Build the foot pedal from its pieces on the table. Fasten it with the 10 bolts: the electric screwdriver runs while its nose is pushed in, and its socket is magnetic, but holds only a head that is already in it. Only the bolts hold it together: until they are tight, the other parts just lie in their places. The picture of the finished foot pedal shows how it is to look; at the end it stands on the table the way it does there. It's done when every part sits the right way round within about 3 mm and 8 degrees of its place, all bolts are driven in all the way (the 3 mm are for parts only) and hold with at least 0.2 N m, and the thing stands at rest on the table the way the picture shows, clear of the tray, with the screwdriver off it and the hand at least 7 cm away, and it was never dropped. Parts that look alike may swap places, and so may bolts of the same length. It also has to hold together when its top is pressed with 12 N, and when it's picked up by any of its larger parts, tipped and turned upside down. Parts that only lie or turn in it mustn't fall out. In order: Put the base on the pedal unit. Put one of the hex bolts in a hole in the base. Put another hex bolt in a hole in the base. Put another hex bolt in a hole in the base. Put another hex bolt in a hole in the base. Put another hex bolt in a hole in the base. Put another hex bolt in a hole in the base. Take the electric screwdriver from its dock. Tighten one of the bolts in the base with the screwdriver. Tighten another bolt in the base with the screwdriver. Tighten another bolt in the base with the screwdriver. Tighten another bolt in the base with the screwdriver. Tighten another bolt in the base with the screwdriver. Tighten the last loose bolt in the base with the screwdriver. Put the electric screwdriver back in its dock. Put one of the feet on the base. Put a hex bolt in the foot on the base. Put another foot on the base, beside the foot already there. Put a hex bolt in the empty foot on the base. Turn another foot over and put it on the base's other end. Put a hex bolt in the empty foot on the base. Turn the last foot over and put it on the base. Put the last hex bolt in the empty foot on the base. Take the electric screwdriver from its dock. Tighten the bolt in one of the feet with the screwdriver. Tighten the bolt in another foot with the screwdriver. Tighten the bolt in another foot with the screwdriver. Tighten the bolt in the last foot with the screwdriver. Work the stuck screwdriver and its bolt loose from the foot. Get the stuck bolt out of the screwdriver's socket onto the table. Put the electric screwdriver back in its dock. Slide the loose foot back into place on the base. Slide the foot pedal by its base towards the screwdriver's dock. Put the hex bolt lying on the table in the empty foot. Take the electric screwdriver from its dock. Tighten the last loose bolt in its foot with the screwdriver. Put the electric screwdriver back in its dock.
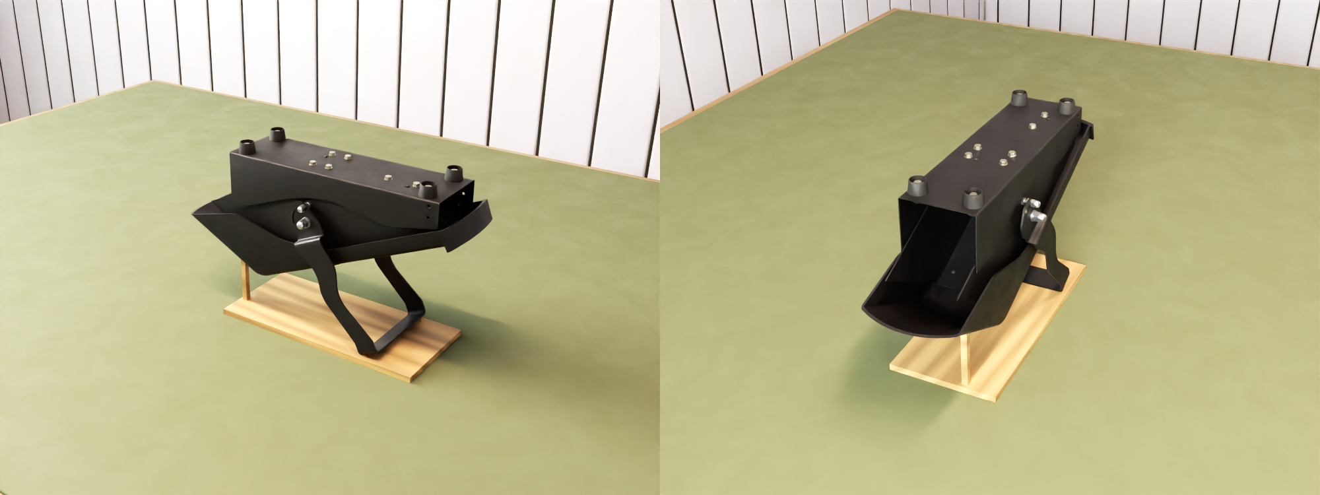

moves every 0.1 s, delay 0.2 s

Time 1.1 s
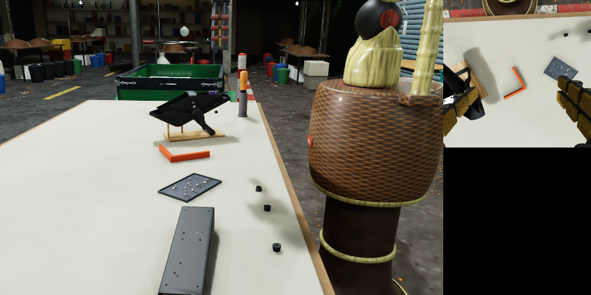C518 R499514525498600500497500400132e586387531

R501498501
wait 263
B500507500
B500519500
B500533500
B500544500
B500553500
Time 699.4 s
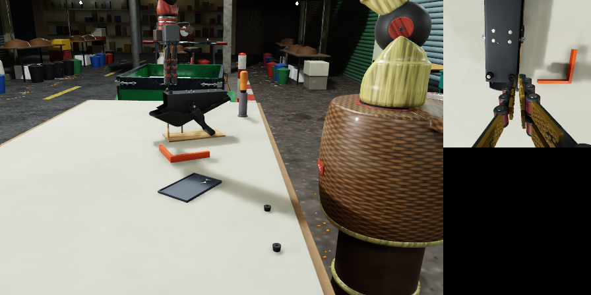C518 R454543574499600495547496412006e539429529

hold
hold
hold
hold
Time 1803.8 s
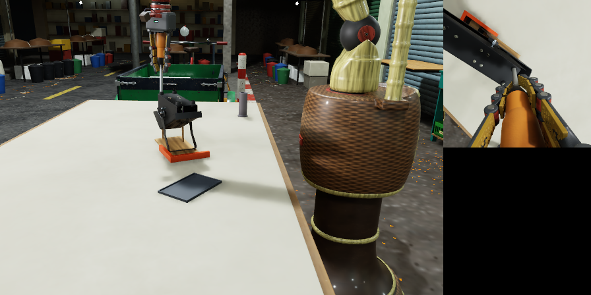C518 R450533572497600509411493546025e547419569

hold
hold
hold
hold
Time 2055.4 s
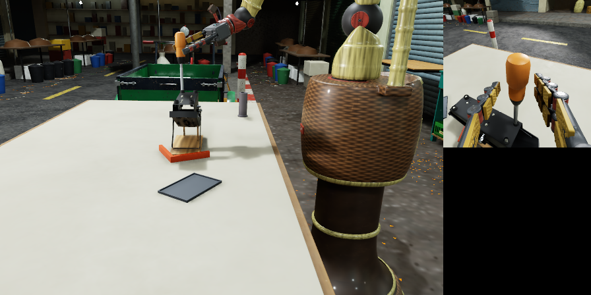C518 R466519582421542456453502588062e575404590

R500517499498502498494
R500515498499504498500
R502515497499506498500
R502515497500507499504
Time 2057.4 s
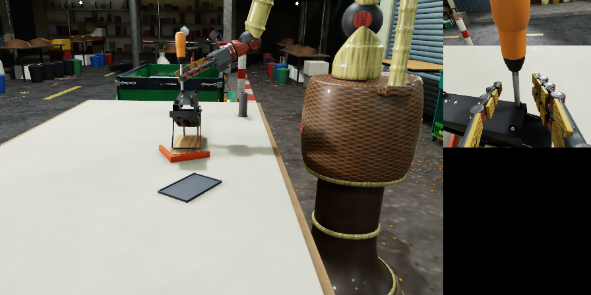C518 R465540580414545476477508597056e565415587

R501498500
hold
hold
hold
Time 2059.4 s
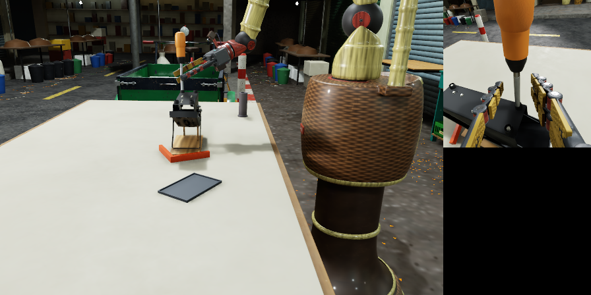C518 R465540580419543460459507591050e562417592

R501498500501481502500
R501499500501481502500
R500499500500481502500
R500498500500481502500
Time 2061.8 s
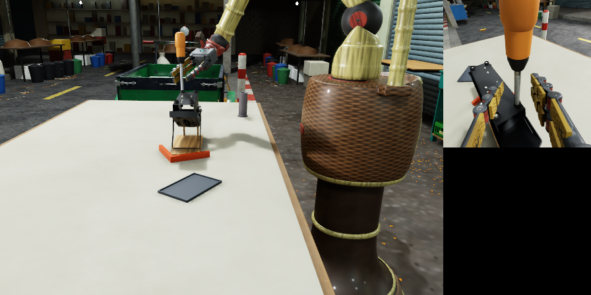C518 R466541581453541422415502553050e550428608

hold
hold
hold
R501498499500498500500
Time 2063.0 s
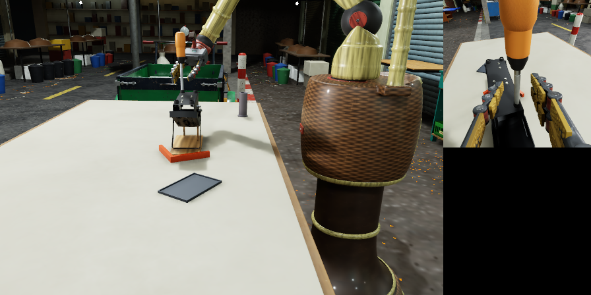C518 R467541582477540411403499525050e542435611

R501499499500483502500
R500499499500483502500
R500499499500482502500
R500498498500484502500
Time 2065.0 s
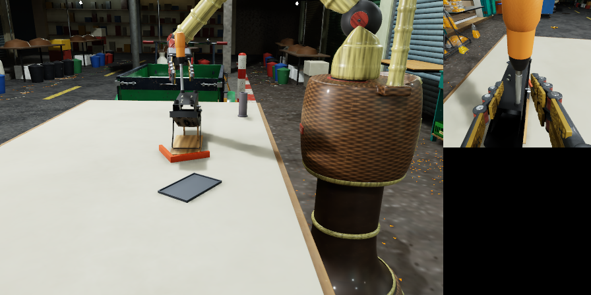C518 R467541583514541410402496483050e529449611

hold
hold
hold
hold
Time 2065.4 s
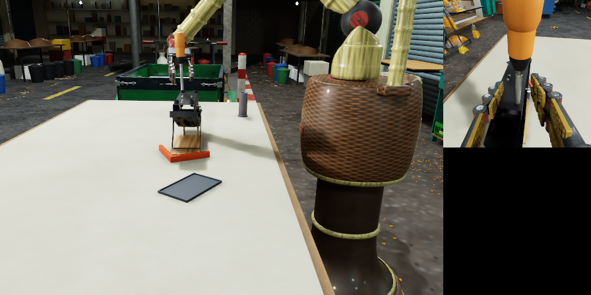C518 R467541583514541410402496483050e529449611

hold
hold
hold
hold
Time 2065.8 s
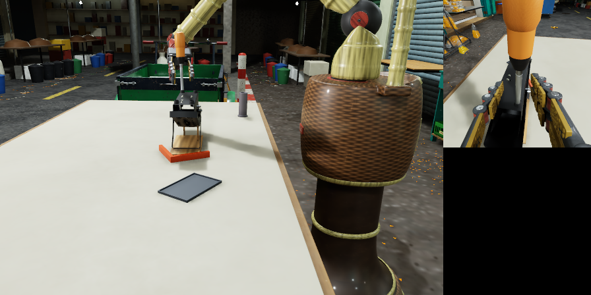C518 R467541583514541410402496483050e529449611

hold
hold
hold
hold
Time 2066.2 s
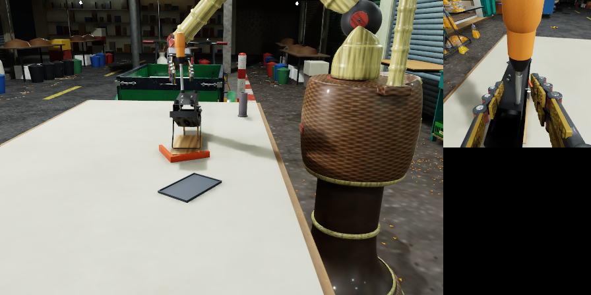C518 R467541583514541410402496483050e529449611

hold
hold
hold
hold
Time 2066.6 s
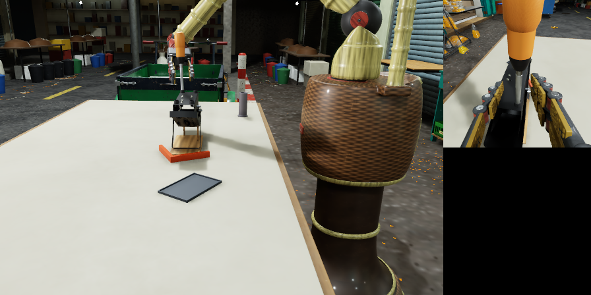C518 R467541583514541410402496483050e529449611

hold
hold
hold
hold
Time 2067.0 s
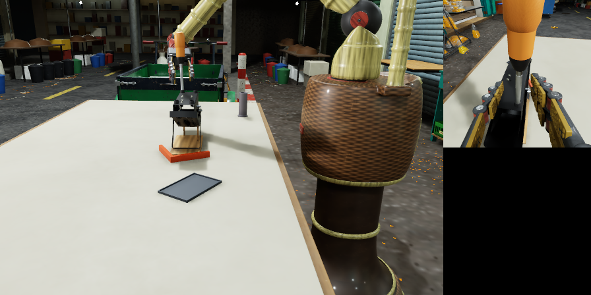C518 R467541583514541410402496483050e529449611

hold
hold
hold
hold
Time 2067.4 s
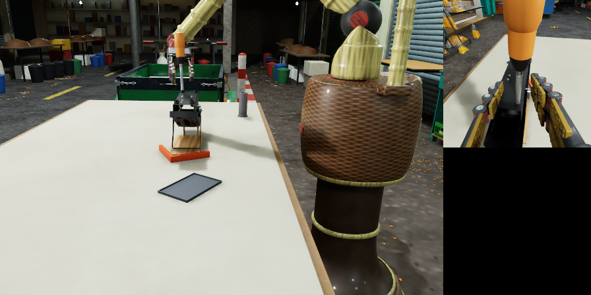C518 R467541583514541410402496483050e529449611

hold
hold
hold
hold
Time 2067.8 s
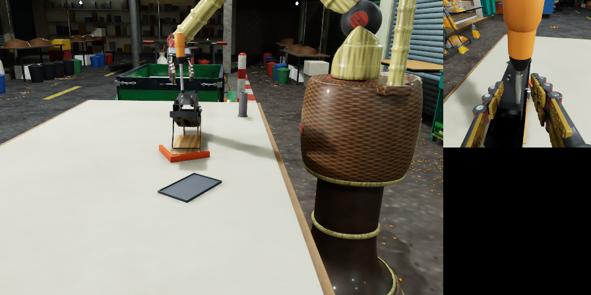C518 R467541583514541410402496483050e529449611

hold
hold
hold
hold
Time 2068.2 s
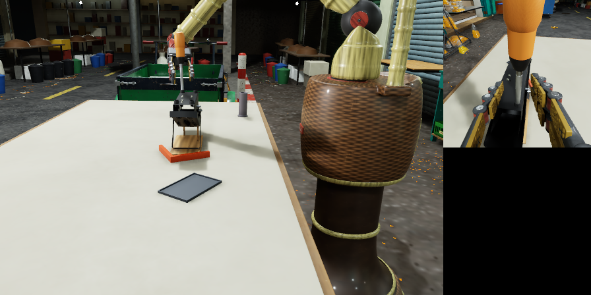C518 R467541583514541410402496483050e529449611

hold
hold
hold
hold
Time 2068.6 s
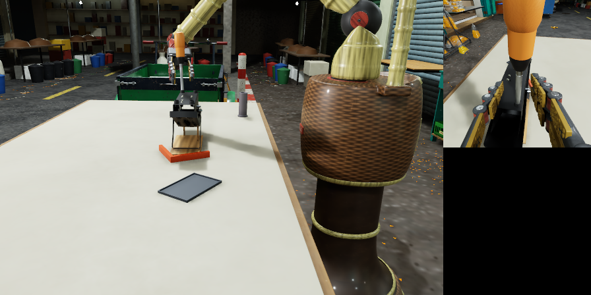C518 R467541583514541410402496483050e529449611

hold
hold
hold
hold
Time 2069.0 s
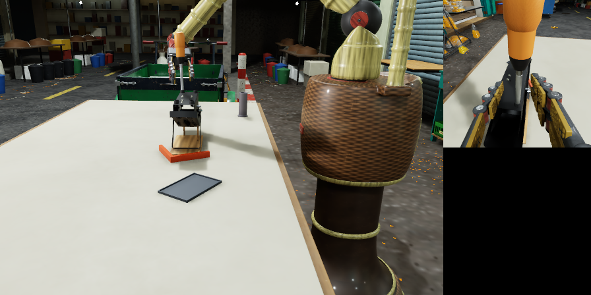C518 R467541583514541410402496483050e529449611

hold
hold
hold
hold
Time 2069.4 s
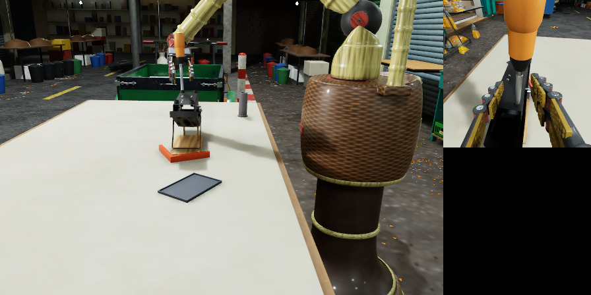C518 R467541583514541410402496483050e529449611

hold
hold
R501498498501502499500
R501497497501508496500
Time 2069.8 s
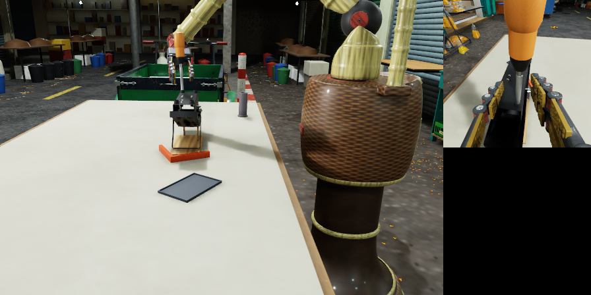C518 R467541583514541410402496483050e529449611

R501496497502515494500
R502497498501518495500
R502497499501519497500
R502499499501518498500
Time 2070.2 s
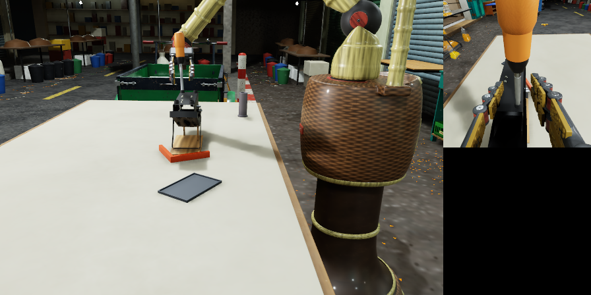C518 R466541582504542409400502496050e532445611

R501498499501518499500
R501498498501518499500
R501498499501519498500
R502498499501519498500
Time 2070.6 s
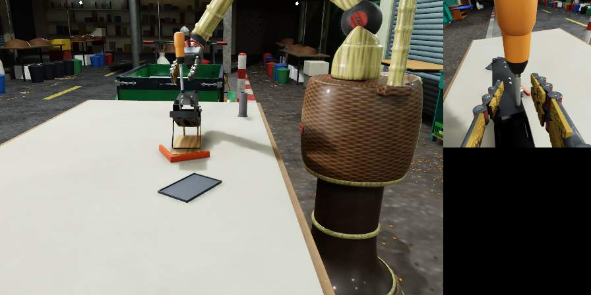C518 R466540581482542411402504521050e539437611

R502498499501519499480
R502498499501518499500
R501498499501518498500
R501499498501518498500
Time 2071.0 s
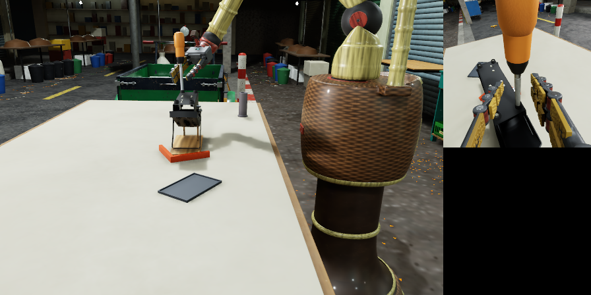C518 R466540581461544419411506546050e547429609

R501498498501518499500
R502499498501518499500
R502498498501519499500
R501498499501519498500
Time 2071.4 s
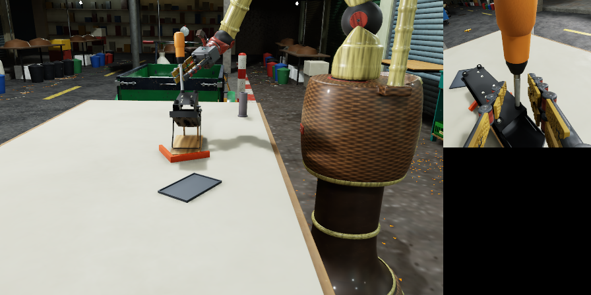C518 R465540580443545432426507567035e553423604

R501497499501519498500
R501498499500518498500
R502498498500516499500
R502499499501510499500
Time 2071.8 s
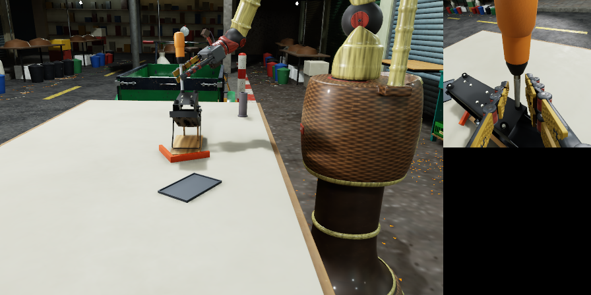C518 R465540580428547449446508584030e560417597

R501498500501504500500
hold
hold
hold
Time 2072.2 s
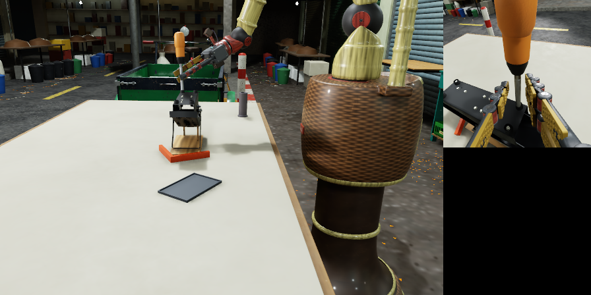C518 R465540580423548458456508590030e563415593

hold
hold
hold
hold
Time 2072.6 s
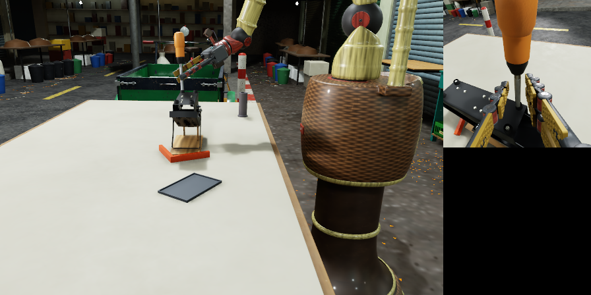C518 R465540580423548458456508589030e563415593

hold
hold
hold
hold
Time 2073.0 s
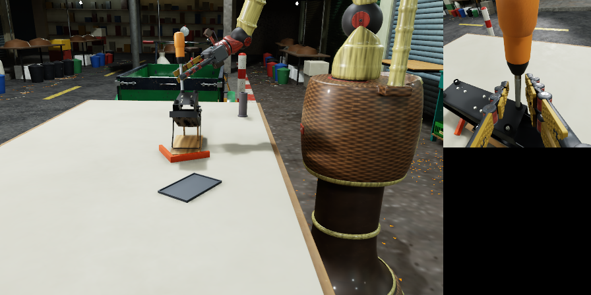C518 R465540580423548458456508589030e563415593

hold
hold
hold
hold
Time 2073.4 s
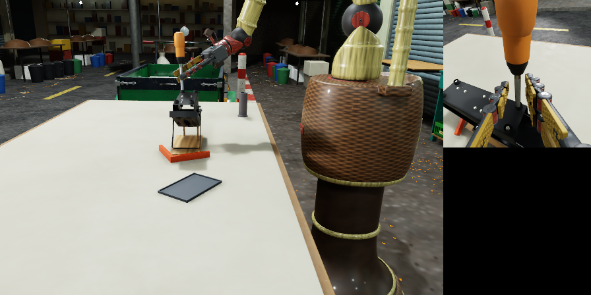C518 R465540580423548458456508589030e563415593

hold
hold
hold
hold
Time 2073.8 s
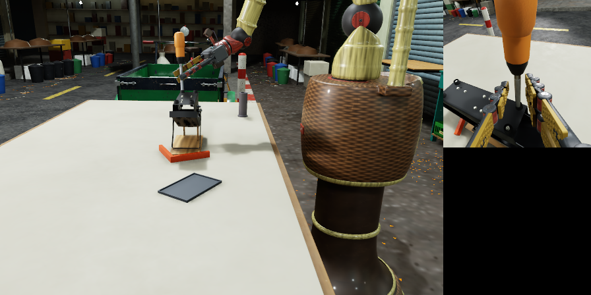C518 R465540580423548458456508589030e563415593

hold
hold
hold
hold
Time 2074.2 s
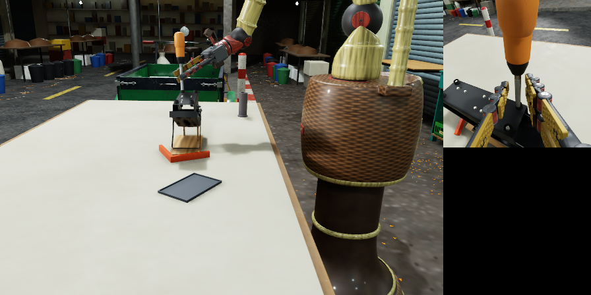C518 R465540580423548458456508589030e563415593

hold
hold
hold
hold
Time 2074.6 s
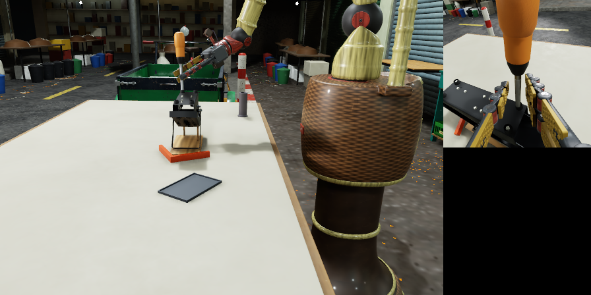C518 R465540580423548458456508589030e563415593

hold
hold
hold
hold
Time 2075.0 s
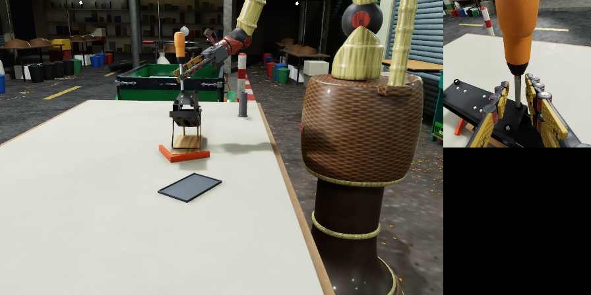C518 R465540580423548458456508589030e563415593

hold
hold
hold
hold
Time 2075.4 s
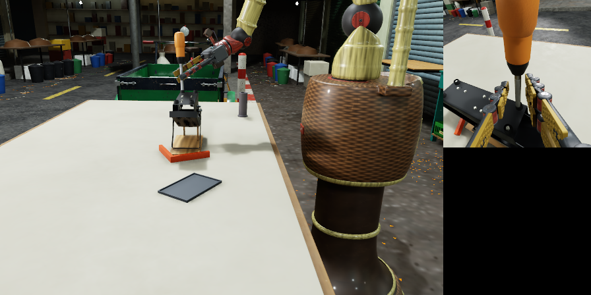C518 R465540580423548458456508589030e563415593

hold
hold
hold
hold
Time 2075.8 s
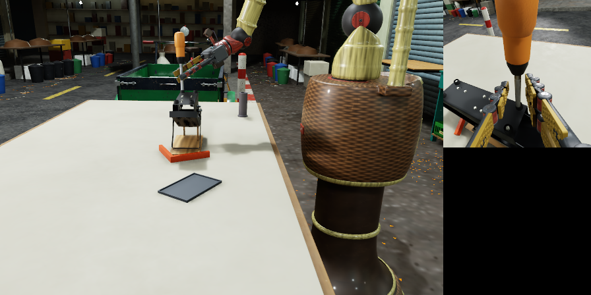C518 R465540580423548458456508589030e563415593

hold
hold
hold
hold
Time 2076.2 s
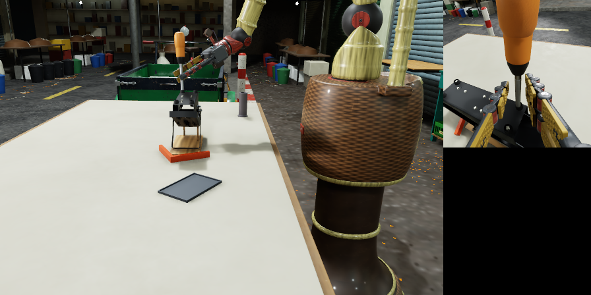C518 R465540580423548458456508589030e563415593

hold
hold
hold
hold
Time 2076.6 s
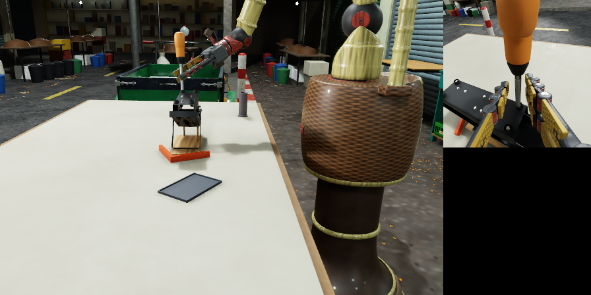C518 R465540580423548458456508589030e563415593

hold
hold
hold
hold
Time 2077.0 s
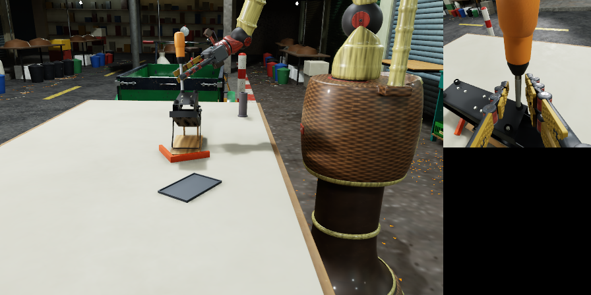C518 R465540580423548458456508589030e563415593

hold
hold
hold
hold
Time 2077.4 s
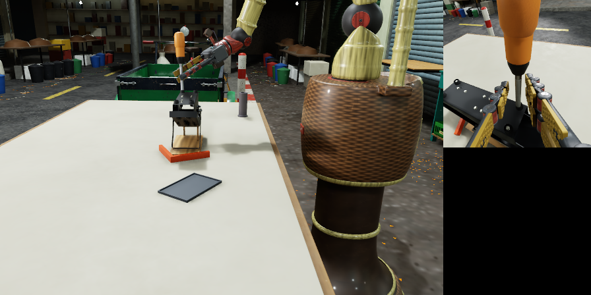C518 R465540580423548458456508589030e563415593

hold
hold
hold
R501499500500500500485
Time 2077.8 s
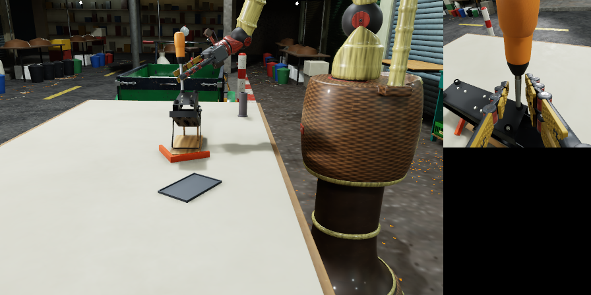C518 R465540580423548458456508589030e563415593

R501499500499500499500
R501499501499500498500
hold
hold
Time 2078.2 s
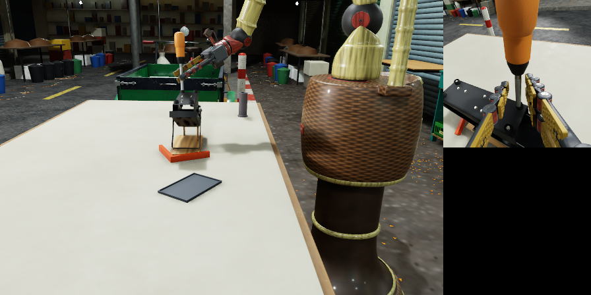C518 R465540580423548458456509589030e563415593

hold
R501498500500500500494
hold
R501499499
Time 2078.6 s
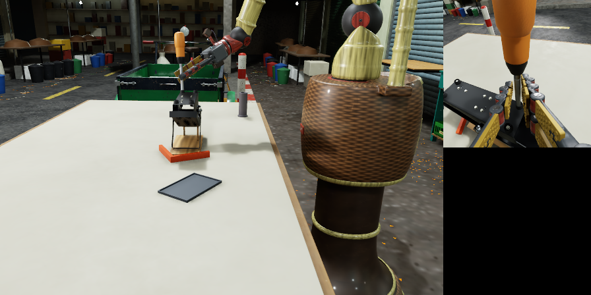C518 R465540580424549457456509589014e563415593

hold
hold
hold
hold
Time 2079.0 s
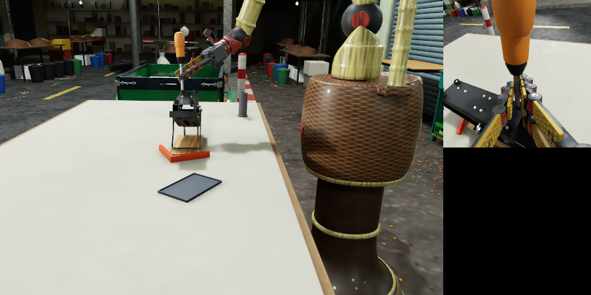C518 R465540580424549457456510589010e563415593

hold
hold
hold
hold
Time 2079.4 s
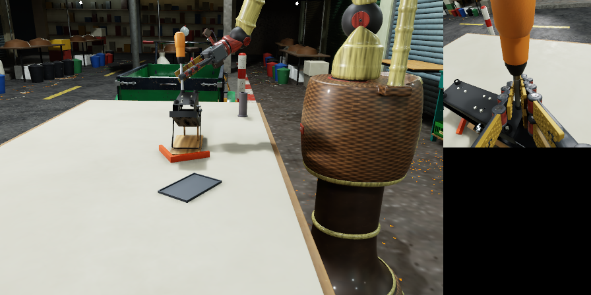C518 R465540580424549457456510589010e563415593

R501498499500500501497
hold
hold
hold
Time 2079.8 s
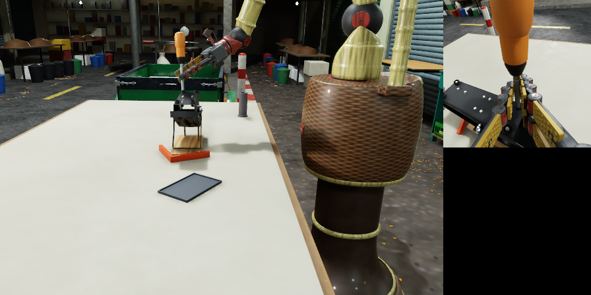C518 R465540580424549457456510589010e562415593

hold
R501499500
hold
hold
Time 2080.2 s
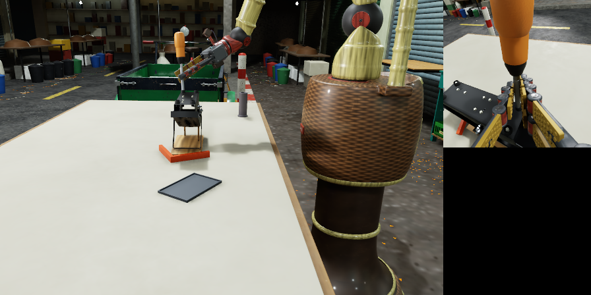C518 R465540580424549457456510589009e562415593

hold
hold
R501499500500499500500
R500499501500493501500
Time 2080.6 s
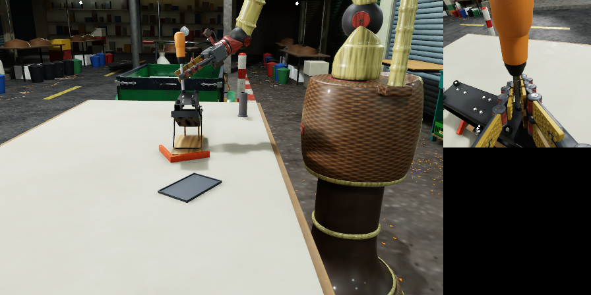C518 R465540580424549457456510589009e562415593

R500499501499485501500
R500499502499481502500
R500499502499480502500
R501499502499480502500
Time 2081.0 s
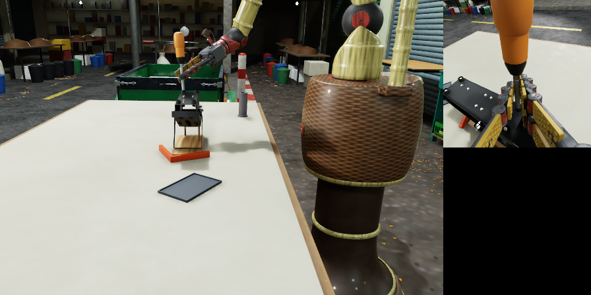C518 R465540580430548447444509582009e560417596

R500499502499480502500
R500499502499480502500
R500499502499482502500
R500499502499488501500
